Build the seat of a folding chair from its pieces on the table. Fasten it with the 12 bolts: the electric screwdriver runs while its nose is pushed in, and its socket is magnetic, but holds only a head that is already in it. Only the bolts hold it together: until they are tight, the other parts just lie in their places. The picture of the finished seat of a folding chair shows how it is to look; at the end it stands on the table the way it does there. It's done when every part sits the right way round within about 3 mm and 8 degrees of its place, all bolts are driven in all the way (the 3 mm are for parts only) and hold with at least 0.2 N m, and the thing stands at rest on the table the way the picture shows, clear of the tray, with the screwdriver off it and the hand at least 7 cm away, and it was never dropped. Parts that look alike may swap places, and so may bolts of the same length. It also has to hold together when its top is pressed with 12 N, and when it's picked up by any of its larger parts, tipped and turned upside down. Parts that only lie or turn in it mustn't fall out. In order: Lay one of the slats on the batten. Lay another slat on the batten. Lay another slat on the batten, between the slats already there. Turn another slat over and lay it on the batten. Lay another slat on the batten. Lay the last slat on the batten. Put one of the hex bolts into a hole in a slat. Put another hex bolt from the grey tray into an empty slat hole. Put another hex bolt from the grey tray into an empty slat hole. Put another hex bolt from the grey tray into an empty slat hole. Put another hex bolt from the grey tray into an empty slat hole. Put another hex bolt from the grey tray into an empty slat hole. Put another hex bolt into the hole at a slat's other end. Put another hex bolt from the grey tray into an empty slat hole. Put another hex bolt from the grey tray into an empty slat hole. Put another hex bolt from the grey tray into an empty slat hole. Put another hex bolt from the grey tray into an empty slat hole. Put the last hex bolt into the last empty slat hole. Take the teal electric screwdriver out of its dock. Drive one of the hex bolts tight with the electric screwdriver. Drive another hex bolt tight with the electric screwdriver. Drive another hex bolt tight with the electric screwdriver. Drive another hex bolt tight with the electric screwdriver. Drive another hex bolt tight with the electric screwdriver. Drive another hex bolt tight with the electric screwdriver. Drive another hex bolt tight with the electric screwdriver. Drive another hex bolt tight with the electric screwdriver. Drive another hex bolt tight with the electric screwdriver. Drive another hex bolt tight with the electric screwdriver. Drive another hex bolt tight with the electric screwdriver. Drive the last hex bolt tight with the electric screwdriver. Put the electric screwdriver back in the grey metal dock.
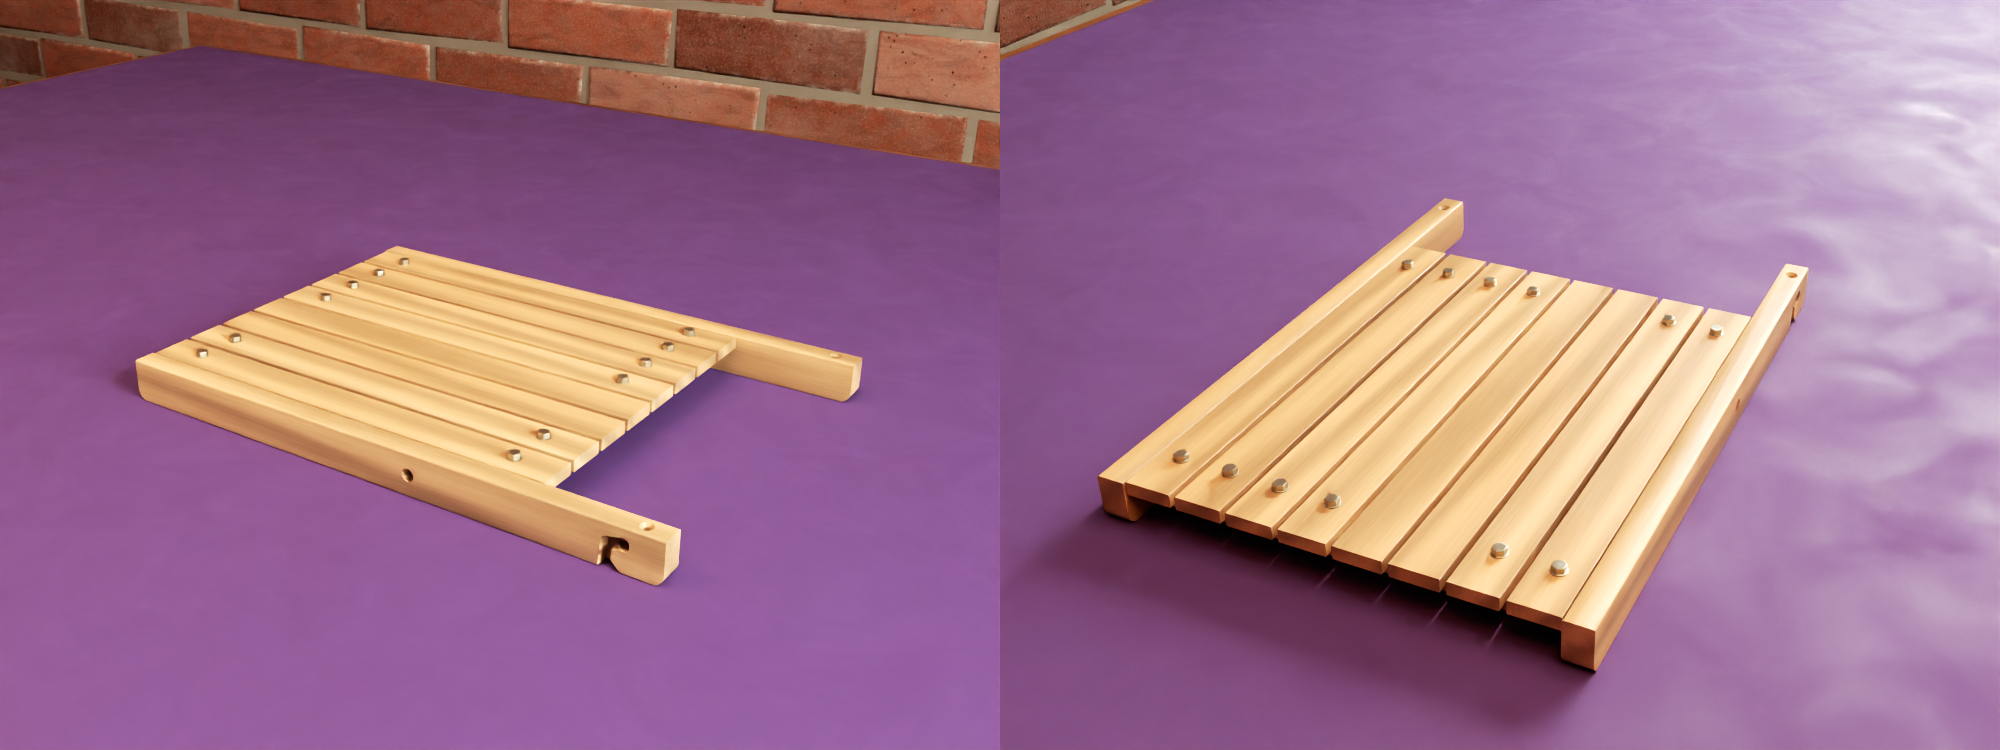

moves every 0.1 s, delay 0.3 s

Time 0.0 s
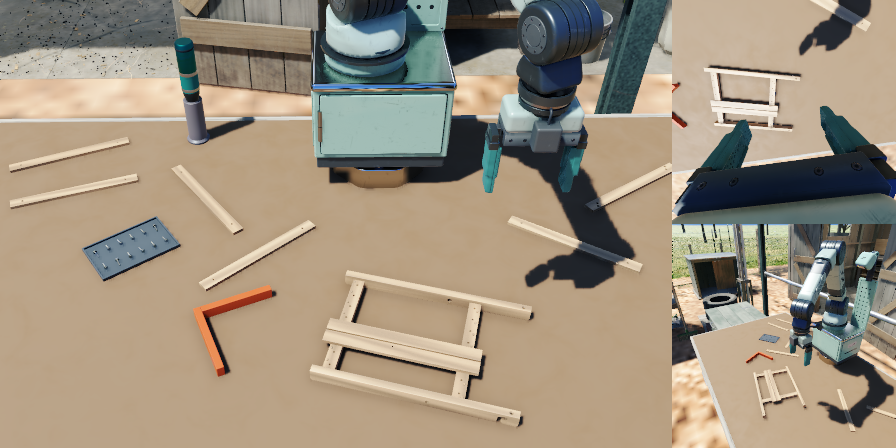C541 R563656448500600500600500501094e532554510

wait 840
R500498500
R500495501500500500460
R503496503500498500460
R506500507500495500460
R510508513500492500460
R514518518500489500471
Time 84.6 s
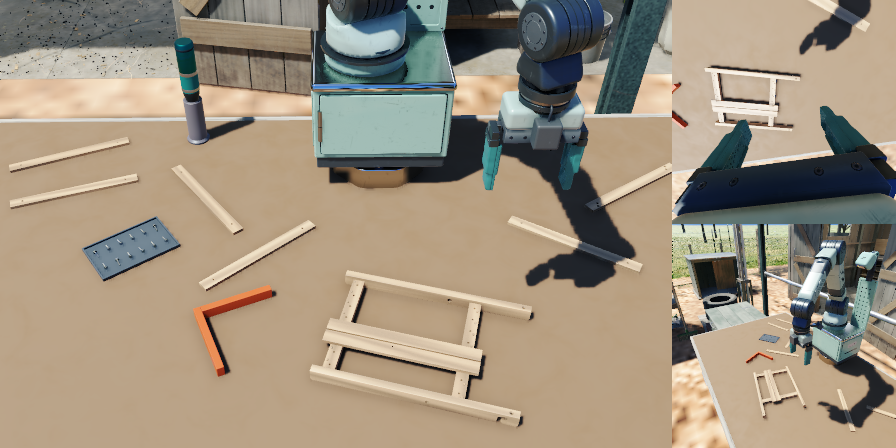C541 R563654448500600500600500502087e532554510

R517526522500487500500
R519531523500486500500
R520534523500485500500
R521535523500485500500
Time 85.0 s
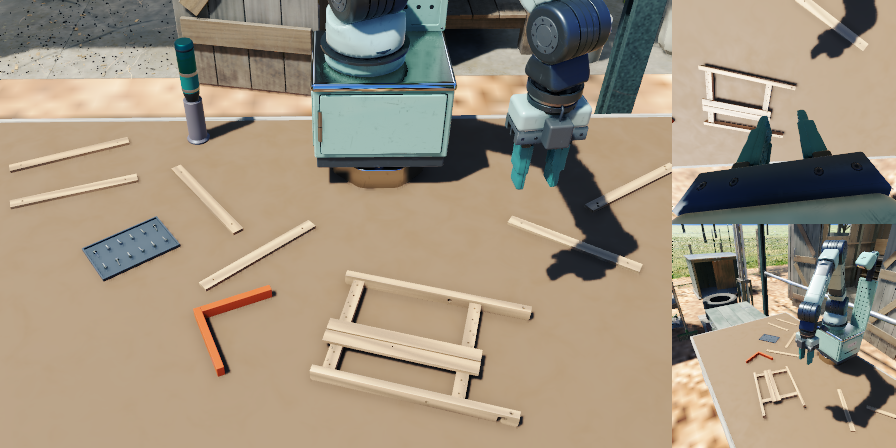C541 R568660454500600500599500516036e533553511

R522534525500484500500
R520533525500485500500
R520534525500485500500
R519534523500485499500
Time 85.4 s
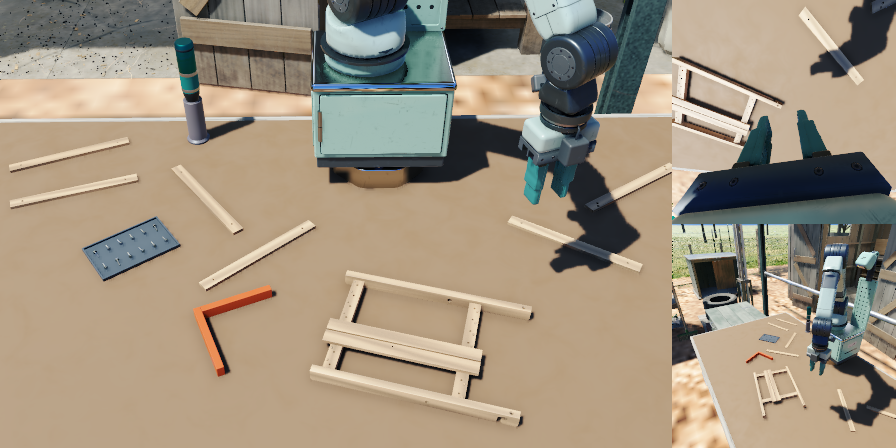C541 R577675464500600500593500537036e540557509

R521536525500484499500
R520536525500484500500
R520535525500485500500
R520535525500485500500
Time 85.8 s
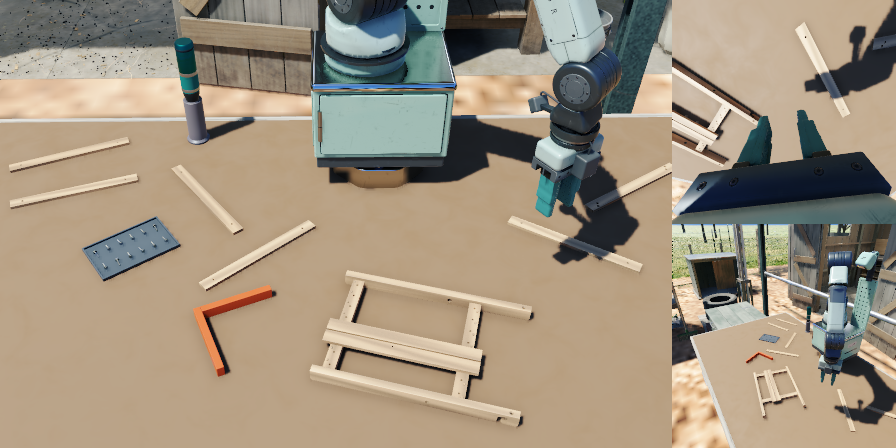C541 R586690475500600500581500558036e548563506

R520534525500485500500
R519533524500486499500
R516530520500489499500
R512525514500492500500
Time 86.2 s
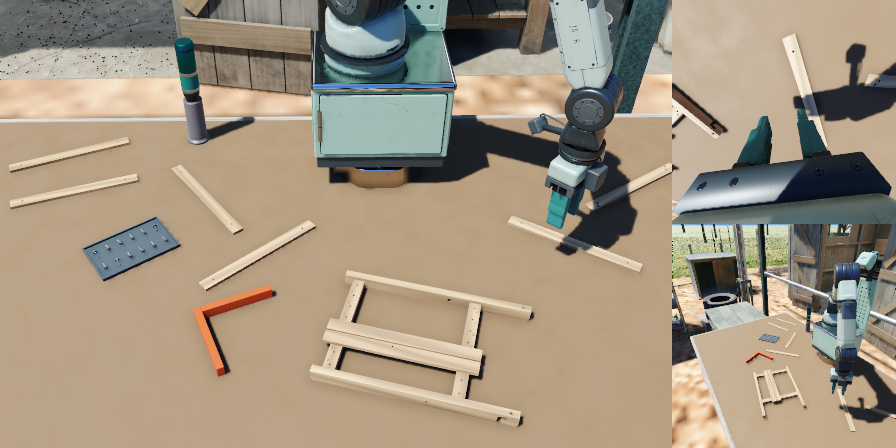C541 R595706487500600500565500576036e561573505

R507519508500495500500
R502511503
R500506501
hold
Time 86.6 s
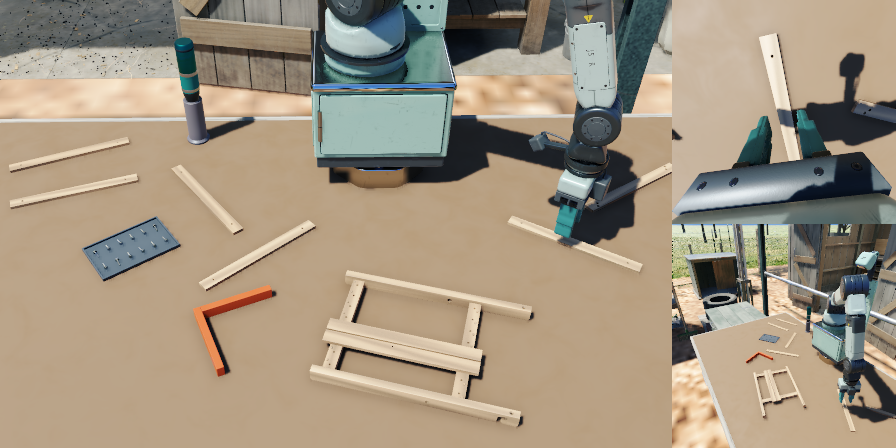C541 R601718494500600500553500585036e572583506

hold
hold
hold
hold
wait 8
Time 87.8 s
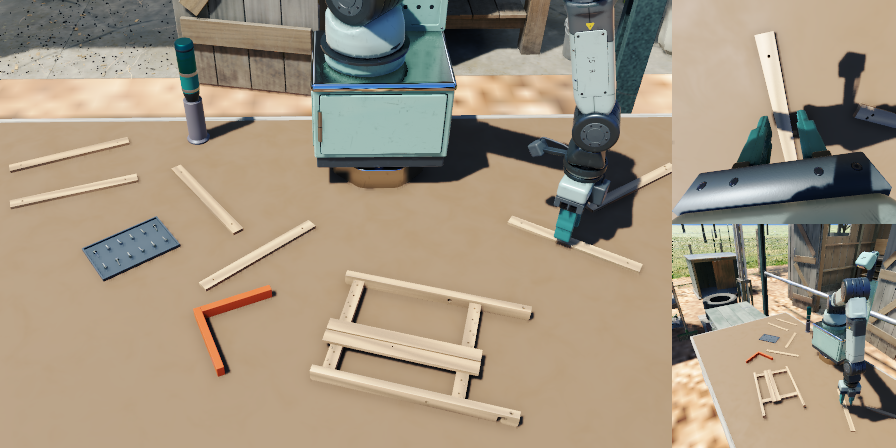C541 R601720495500600500553500585036e573585506

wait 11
R500502500
R500504500
R500508499
R499511499
R499510499
R500507499
R500505499
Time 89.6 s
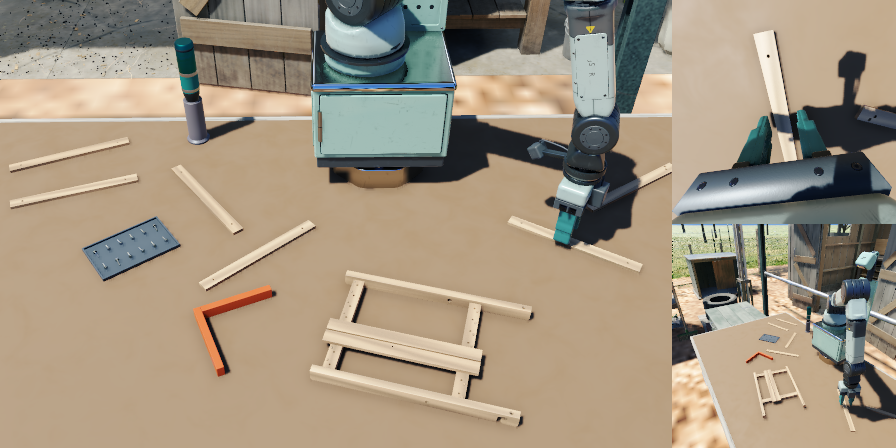C541 R601722495500600500553500585036e574587506

R500503499
R500502499
hold
hold
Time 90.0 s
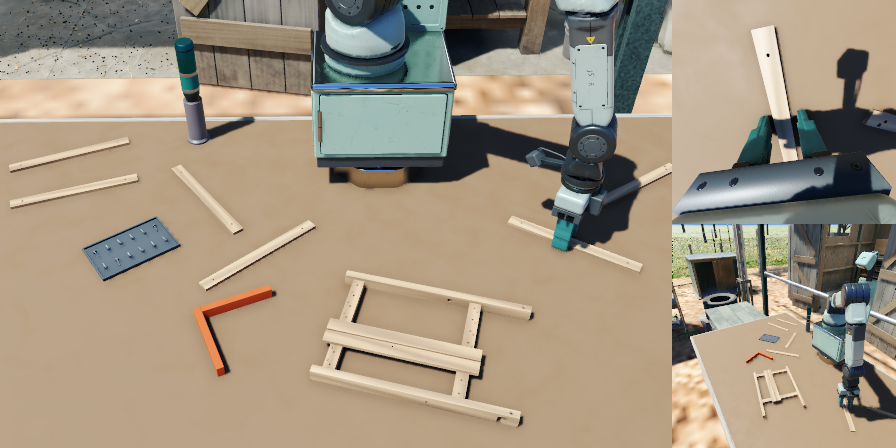C541 R601726494500600500553500585036e576590505

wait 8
R500501499500501500492
R500500500
R499499500
R499498500
R500497499
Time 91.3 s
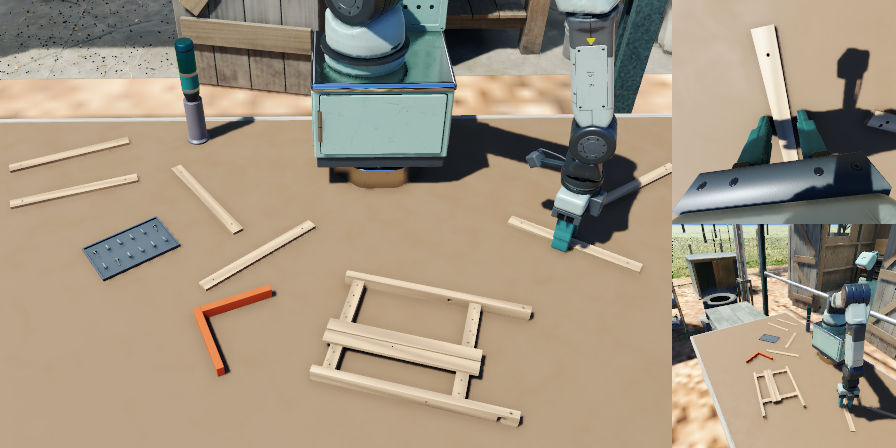C541 R601726494500600500553500585036e576590505

hold
hold
R500500500500500500486
hold
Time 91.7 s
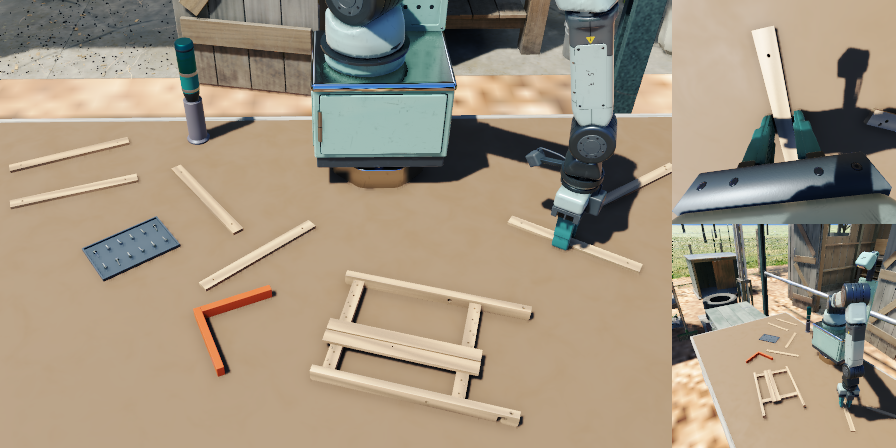C541 R601725494500600500553500585028e575590505

hold
hold
hold
hold
R500500500500500500491
